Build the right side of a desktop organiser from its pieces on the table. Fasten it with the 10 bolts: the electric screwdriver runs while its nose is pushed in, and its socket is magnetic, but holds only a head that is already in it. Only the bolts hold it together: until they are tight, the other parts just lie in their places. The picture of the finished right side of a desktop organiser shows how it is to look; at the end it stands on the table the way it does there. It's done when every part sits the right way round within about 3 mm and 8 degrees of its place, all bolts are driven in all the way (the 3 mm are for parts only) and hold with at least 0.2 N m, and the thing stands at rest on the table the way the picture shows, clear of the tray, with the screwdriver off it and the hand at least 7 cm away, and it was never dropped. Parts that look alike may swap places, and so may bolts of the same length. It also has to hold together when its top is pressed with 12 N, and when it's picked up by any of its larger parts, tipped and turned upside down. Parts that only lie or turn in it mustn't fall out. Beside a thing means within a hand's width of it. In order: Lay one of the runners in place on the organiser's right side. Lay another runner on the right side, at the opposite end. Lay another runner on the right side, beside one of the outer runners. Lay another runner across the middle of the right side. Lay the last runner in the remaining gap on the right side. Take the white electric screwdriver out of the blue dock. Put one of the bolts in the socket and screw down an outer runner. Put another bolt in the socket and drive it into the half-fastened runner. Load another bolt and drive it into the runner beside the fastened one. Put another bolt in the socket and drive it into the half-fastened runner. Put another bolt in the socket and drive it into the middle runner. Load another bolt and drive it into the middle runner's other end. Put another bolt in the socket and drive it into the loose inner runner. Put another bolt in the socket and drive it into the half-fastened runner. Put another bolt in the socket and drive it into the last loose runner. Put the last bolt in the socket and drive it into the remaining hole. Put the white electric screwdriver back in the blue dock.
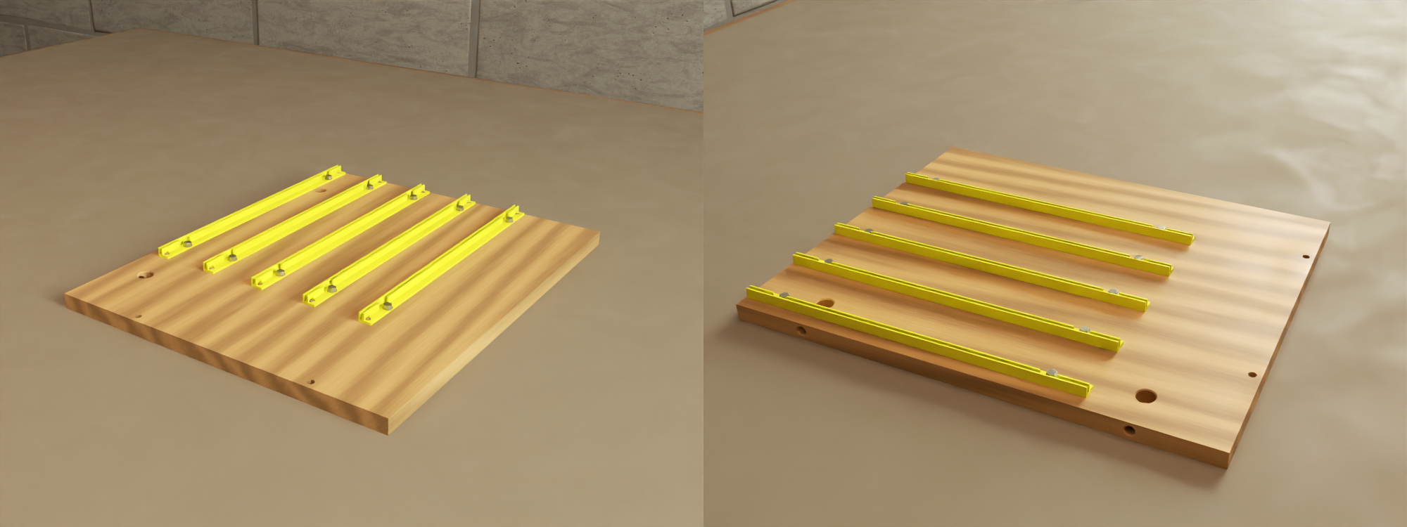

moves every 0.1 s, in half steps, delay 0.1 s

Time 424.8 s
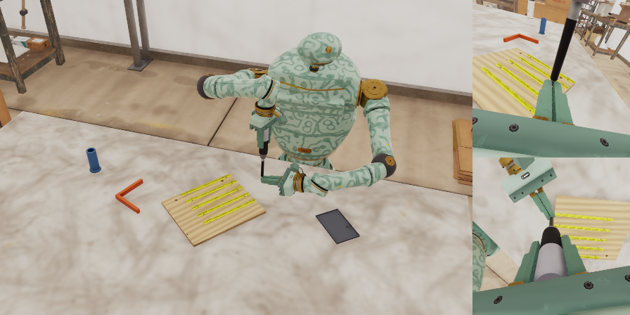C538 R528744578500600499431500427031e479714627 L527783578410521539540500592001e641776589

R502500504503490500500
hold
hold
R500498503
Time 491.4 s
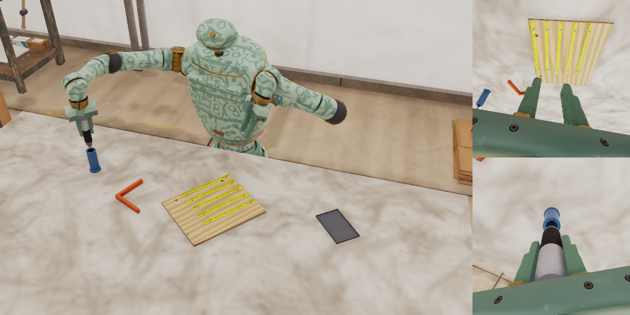C538 R356771630501600500413501452031e372727700 L511748601461591483537498407030e595734616

R502520501e496520502
hold
hold
hold
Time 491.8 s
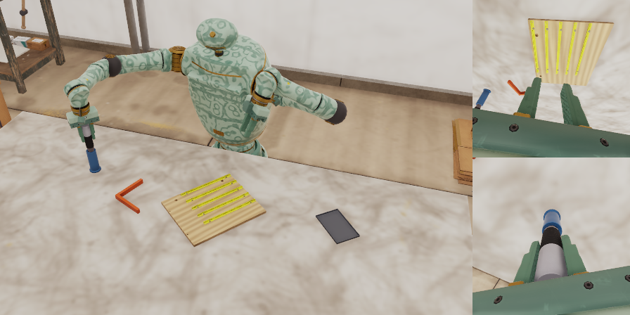C538 R356775630501600500413501452031e371729700 L511748601461591483537498407030e595734616

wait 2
R500500503
R500502503
R499504502
R500504500
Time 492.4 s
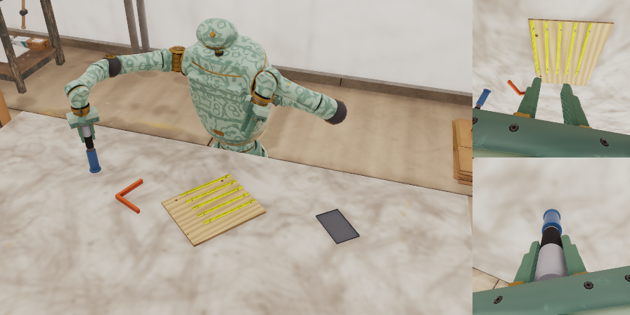C538 R356776630501600500413501452031e371730700 L511748601461591483537498407030e595734616

R502506501
R502506501
R502496501
hold
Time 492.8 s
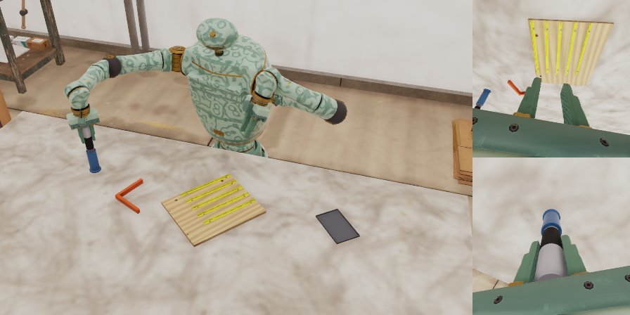C538 R356777630500600500412500452031e371730700 L511748601461591483537498407030e595734616

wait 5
R502498501500500500531
hold
hold
hold
hold
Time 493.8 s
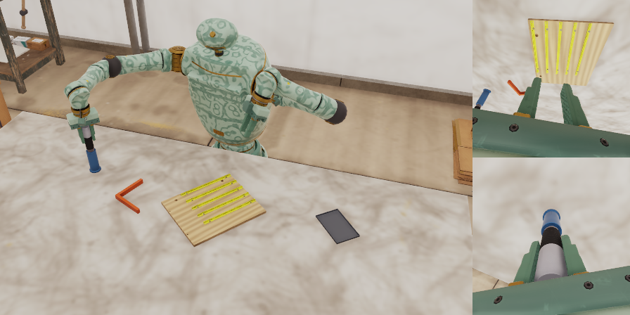C538 R356777630500600500413500452031e371730700 L511748601461591483537498407030e595734616

hold
R500498500
hold
hold
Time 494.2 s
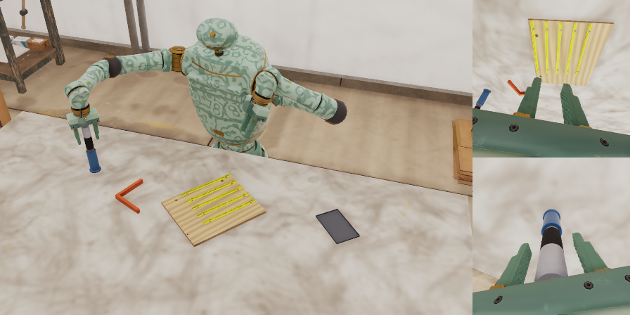C538 R356777630501600500413501452062e371730700 L511748601461591483537498407030e595734616

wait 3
R502490501
R502476501
R502454501
R500434500
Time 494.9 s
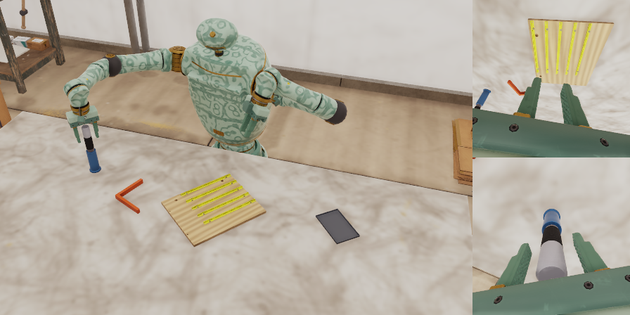C538 R356772630501600500412501452062e372727700 L511748601461591483537498407030e595734616

R500420500
R502416501
R502424501
R500438503
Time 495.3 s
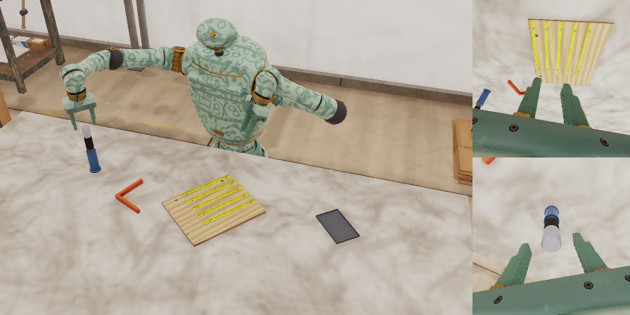C538 R356757630501600500412501452062e375720698 L511748601461591483537498407030e595734616

R500460503
R502482501
R500494500
hold
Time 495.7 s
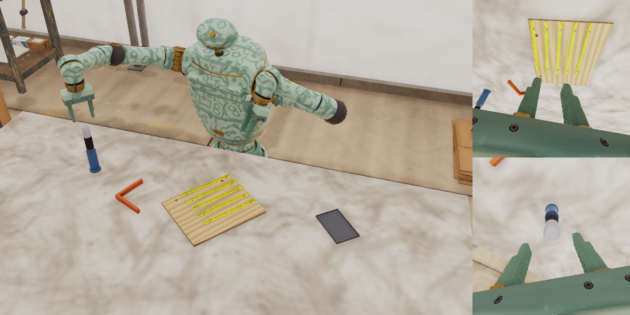C538 R356750630501600500413501452062e378714696 L511748601461591483537498407030e595734616

hold
hold
hold
hold
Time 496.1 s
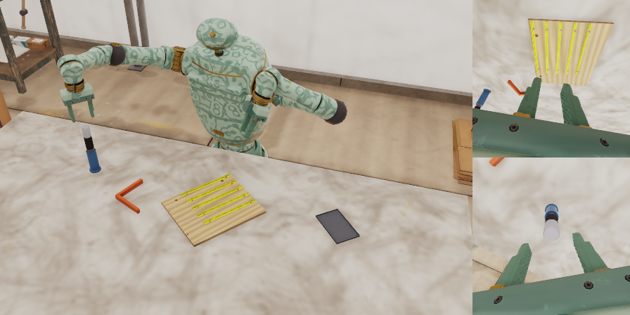C538 R356750630501600500413501452062e378714696 L511748601461591483537498407030e595734616

hold
hold
hold
hold
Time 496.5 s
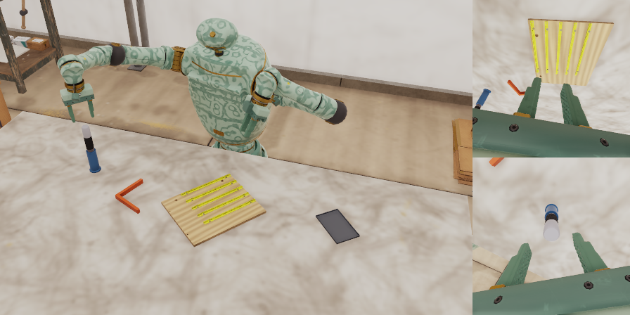C538 R356750630501600500413501452062e378714696 L511748601461591483537498407030e595734616

done
